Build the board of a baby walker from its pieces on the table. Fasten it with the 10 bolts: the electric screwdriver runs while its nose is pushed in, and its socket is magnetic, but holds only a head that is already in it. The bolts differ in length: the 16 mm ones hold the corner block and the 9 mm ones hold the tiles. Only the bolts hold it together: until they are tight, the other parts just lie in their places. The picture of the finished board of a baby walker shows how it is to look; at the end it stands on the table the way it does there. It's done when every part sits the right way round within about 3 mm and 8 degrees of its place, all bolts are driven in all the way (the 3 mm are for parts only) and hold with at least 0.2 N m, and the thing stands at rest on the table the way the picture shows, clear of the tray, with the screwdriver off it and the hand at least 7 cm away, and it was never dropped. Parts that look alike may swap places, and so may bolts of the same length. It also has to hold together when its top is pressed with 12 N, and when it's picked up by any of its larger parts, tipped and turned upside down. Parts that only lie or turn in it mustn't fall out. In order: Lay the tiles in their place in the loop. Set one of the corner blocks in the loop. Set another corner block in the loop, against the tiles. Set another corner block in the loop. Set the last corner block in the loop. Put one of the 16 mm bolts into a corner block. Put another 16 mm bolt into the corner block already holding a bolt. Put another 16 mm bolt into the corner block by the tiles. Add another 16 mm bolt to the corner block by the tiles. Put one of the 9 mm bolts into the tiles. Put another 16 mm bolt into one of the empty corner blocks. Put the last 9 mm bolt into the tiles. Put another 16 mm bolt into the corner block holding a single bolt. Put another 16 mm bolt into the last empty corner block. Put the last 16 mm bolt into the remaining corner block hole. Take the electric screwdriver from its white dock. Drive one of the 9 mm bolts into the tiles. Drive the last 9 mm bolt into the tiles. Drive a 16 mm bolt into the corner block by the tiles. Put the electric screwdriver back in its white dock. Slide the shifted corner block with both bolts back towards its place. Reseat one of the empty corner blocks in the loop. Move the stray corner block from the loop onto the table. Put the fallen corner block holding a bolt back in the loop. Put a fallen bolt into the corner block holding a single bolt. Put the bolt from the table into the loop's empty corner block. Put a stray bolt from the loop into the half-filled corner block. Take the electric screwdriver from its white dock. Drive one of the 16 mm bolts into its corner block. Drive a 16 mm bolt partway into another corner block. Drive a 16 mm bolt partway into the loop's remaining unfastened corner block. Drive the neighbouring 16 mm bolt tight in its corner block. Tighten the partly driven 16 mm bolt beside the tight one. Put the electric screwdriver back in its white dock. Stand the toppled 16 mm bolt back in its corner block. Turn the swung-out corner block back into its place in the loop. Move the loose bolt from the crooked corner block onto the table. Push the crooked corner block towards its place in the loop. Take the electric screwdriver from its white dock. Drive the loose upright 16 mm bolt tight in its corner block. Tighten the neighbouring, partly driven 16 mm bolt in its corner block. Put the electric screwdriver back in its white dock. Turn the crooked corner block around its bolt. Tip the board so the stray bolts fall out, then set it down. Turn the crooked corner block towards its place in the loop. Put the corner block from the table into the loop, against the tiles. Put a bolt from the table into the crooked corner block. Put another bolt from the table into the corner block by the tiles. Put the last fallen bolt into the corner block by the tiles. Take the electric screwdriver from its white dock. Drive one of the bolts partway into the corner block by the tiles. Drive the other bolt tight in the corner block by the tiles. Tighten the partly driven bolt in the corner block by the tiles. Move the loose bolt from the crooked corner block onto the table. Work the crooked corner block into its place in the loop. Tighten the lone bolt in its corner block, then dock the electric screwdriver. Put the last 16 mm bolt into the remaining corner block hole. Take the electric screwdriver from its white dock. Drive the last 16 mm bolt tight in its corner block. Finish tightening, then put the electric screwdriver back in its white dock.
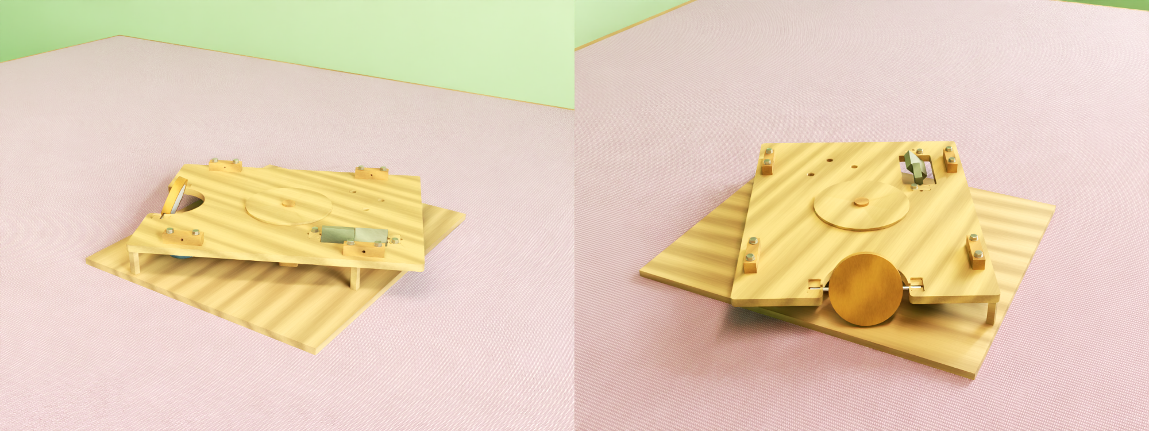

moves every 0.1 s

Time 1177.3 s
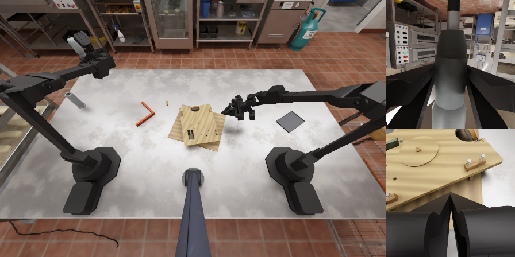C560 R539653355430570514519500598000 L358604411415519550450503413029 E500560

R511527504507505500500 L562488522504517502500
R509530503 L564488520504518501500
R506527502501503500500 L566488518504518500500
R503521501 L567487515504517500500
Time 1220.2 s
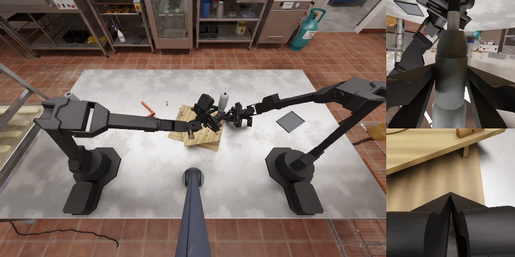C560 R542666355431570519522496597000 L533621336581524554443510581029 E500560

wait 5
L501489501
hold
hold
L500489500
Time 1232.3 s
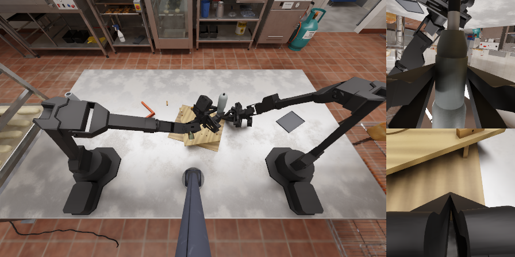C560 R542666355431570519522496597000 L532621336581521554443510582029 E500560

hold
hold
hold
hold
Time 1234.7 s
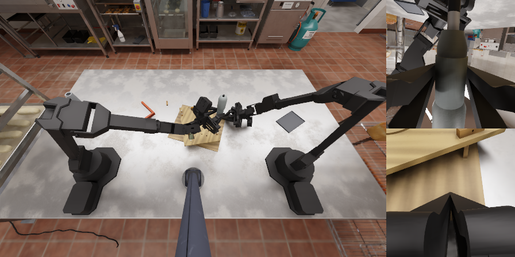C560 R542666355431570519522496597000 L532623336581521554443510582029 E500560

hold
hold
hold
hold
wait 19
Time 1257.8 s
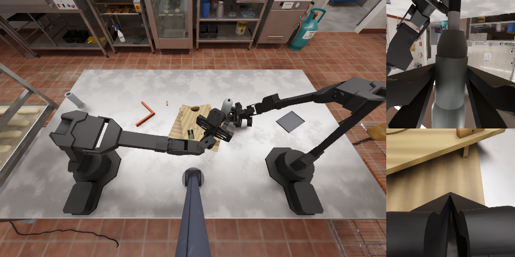C560 R542666355431570519522496597000 L534616328558517580419501559029 E500560

L500486499501501497500
L502480499501506497500
L503473499501513498500
L504468499501519498500
L503462501501521497500
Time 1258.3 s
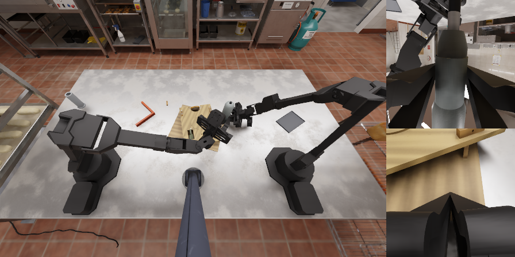C560 R542666355431570519522496597000 L535619327566520573426499567029 E500560

L502463502501519497500
L502468500501517498500
L501470499501513498500
L500470498501510496500
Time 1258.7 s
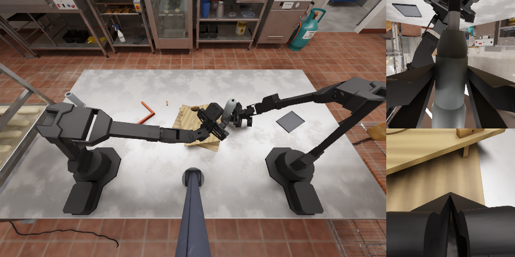C560 R542666355431570519522496597000 L537617327578523559440498580029 E500560

L500475499501506496500
L500484501501503497500
L500487502502501498500
L499488502
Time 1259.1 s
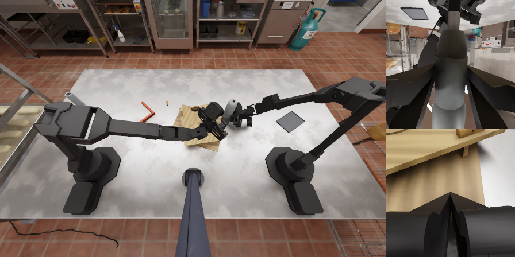C560 R542666355431570519522496597000 L537618327580524554444498583029 E500560

L499489502
L500490502
L500490503
L500492503
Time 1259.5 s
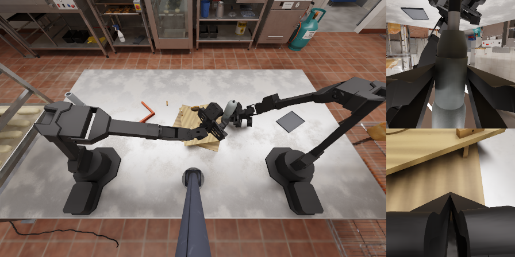C560 R542666355431570519522496597000 L537619327581524554445498583029 E500560

hold
hold
hold
hold
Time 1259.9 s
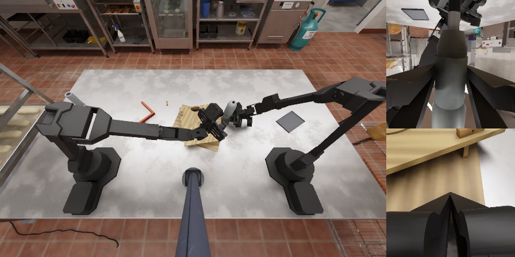C560 R542666355431570519522496597000 L537619327581524554445498583029 E500560

hold
hold
hold
hold
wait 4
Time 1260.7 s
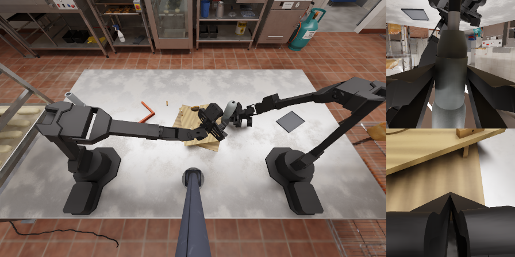C560 R542666355431570519522496597000 L537619327581524554445498583029 E500560

hold
hold
hold
hold
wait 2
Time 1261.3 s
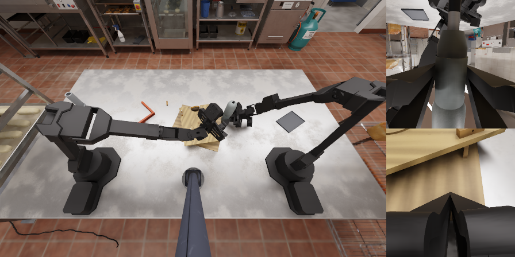C560 R542666355431570519522496597000 L537620327581524554445498583029 E500560

hold
hold
hold
hold
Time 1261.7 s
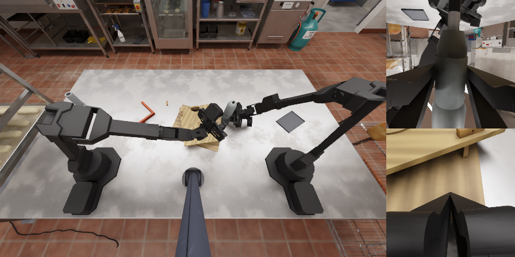C560 R542666355431570519522496597000 L537620327581524554445498583029 E500560

hold
hold
hold
hold
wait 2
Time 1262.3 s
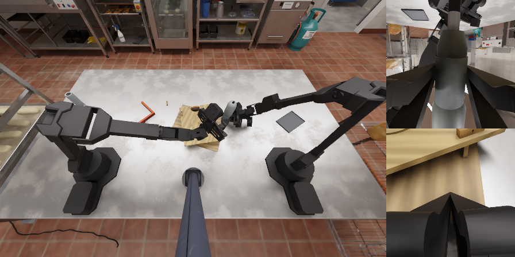C560 R542666355431570519522496597000 L537620327581524554445498583029 E500560

hold
hold
hold
hold
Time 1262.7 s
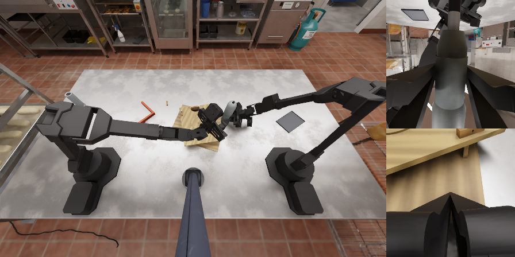C560 R542666355431570519522496597000 L537620327581524554445498583029 E500560

hold
hold
hold
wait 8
L500488502
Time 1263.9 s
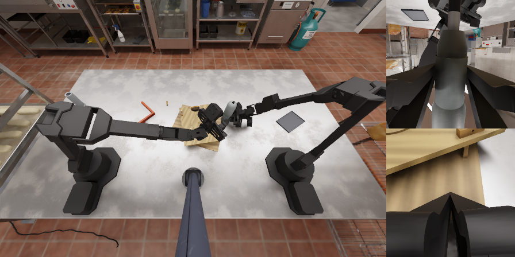C560 R542666355431570519522496597000 L537620327581524554445498583029 E500560

L500489502
L499490502
L499491502
L499492502
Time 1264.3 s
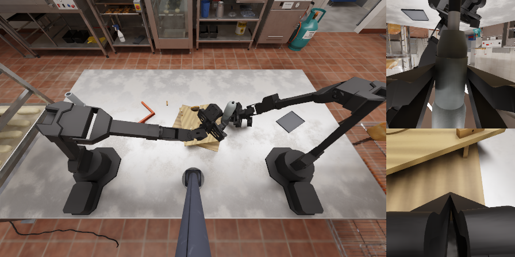C560 R542666355431570519522496597000 L537620327581524554445498583029 E500560

L500492502
L500492502
hold
hold
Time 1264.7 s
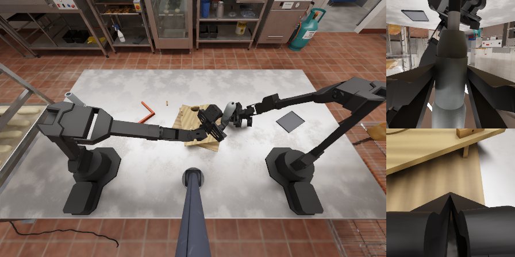C560 R542666355431570519522496597000 L537621327581524554445498583029 E500560

hold
hold
hold
hold
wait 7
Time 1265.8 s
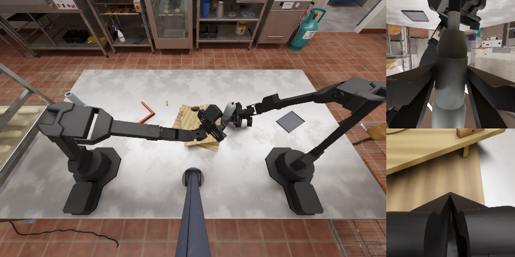C560 R542666355431570519522496597000 L537621327581524554445498583029 E500560

hold
L500489502
hold
L500490502
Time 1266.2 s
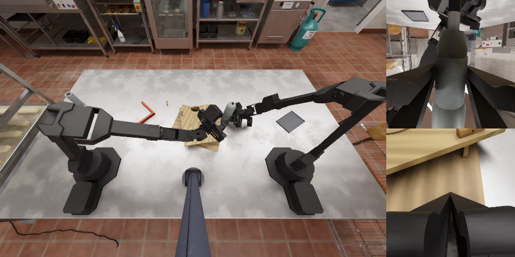C560 R542666355431570519522496597000 L537621327581524554445498583029 E500560

hold
L500491502
L500491502
L499491502
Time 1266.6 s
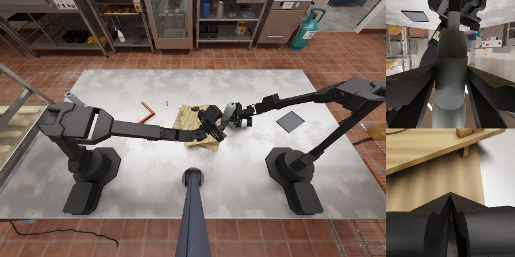C560 R542666355431570519522496597000 L537622327581524554445498583029 E500560

hold
L500490502
L500490502
hold
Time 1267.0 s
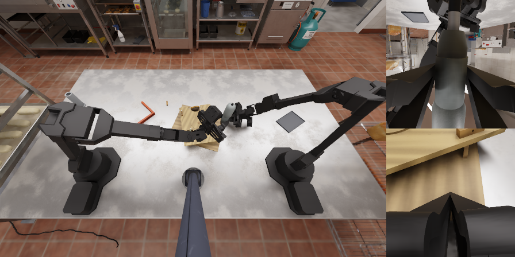C560 R542666355431570519522496597000 L537623327581524554445498583029 E500560

hold
hold
hold
hold
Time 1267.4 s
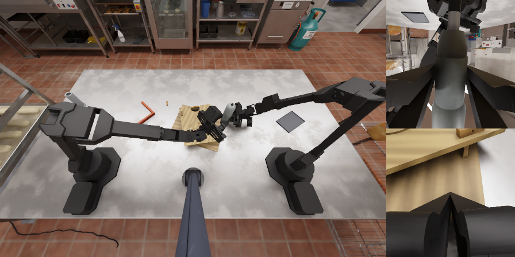C560 R542666355431570519522496597000 L537623327581524554445498583029 E500560

hold
hold
hold
hold
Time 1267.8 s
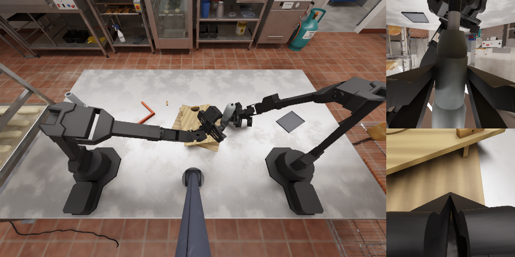C560 R542666355431570519522496597000 L537623327581524554445498583029 E500560

hold
hold
hold
hold
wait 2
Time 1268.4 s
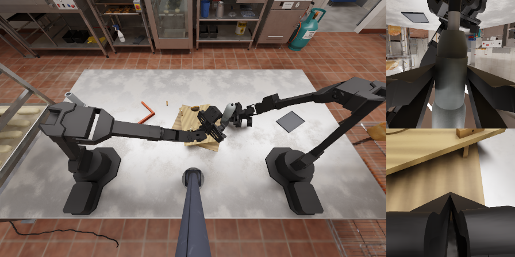C560 R542666355431570519522496597000 L537623327581524554445498583029 E500560

hold
hold
hold
hold
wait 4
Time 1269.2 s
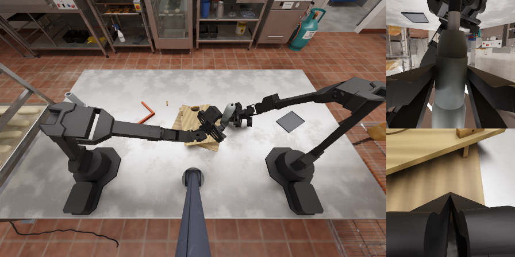C560 R542666355431570519522496597000 L537623327581524554445498583029 E500560

hold
hold
hold
hold
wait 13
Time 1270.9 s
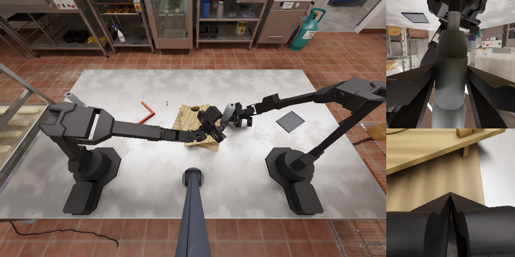C560 R542666355431570519522496597000 L537623327580524554445498583029 E500560

hold
hold
hold
hold
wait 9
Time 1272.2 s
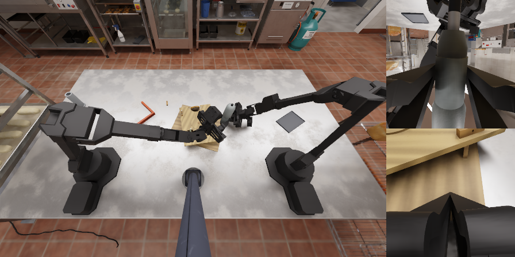C560 R542666355431570519522496597000 L537623327580524554445498583029 E500560

hold
hold
hold
hold
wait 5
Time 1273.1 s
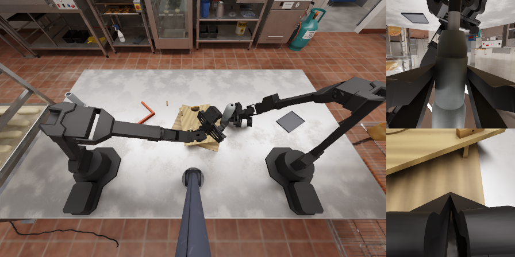C560 R542666355431570519522496597000 L537624327580524554445498583029 E500560

hold
hold
hold
hold
hold
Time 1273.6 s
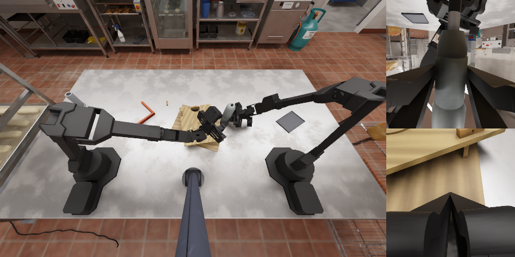C560 R542666355431570519522496597000 L537624327580524554445498583029 E500560

hold
hold
hold
hold
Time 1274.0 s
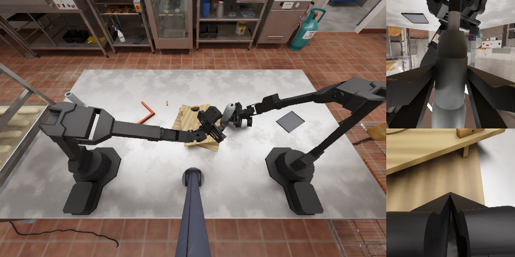C560 R542666355431570519522496597000 L537624327580524554445498583029 E500560

hold
hold
hold
hold
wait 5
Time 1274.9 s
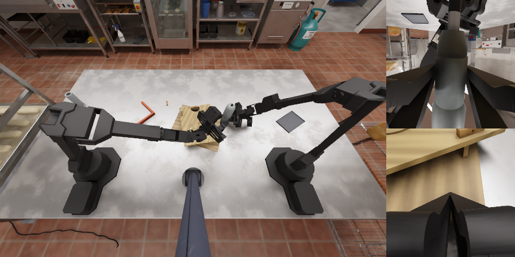C560 R542666355431570519522496597000 L537624327580524554445498583029 E500560

hold
hold
hold
hold
hold
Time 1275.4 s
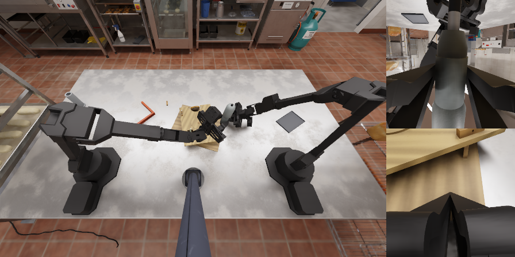C560 R542666355431570519522496597000 L537624327580524554445498583029 E500560

hold
hold
hold
hold
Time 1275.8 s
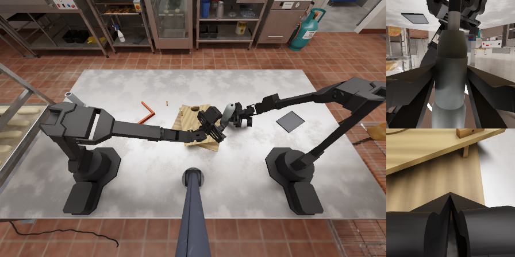C560 R542666355431570519522496597000 L537624327580524554445498583029 E500560

hold
hold
hold
hold
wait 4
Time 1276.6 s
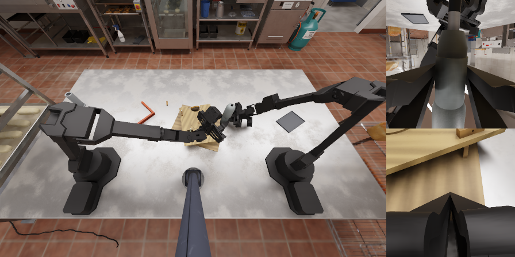C560 R542666355431570519522496597000 L537624327580524554445498583029 E500560

hold
hold
hold
hold
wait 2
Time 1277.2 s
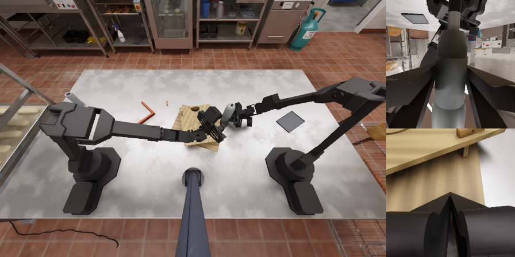C560 R542666355431570519522496597000 L537624327580524554445498583029 E500560

hold
hold
hold
hold
hold
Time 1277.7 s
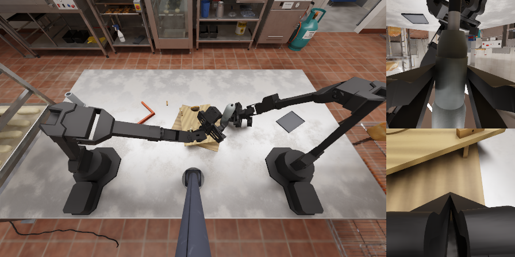C560 R542666355431570519522496597000 L537624327580524554445498583029 E500560

hold
hold
hold
hold
hold
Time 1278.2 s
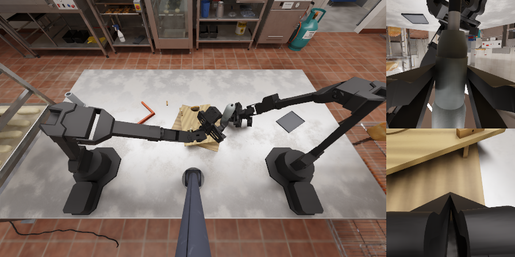C560 R542666355431570519522496597000 L537624327580524554445498583029 E500560

hold
hold
L501484502
hold
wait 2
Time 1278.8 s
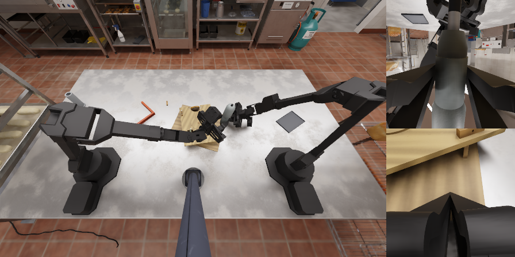C560 R542666355431570519522496597000 L537624327580524554445497583029 E500560

hold
hold
hold
hold
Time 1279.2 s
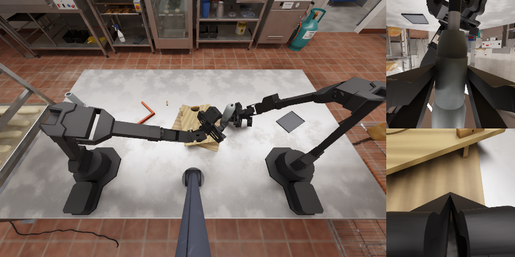C560 R542666355431570519522496597000 L537624327580524554445497583029 E500560

hold
hold
hold
hold
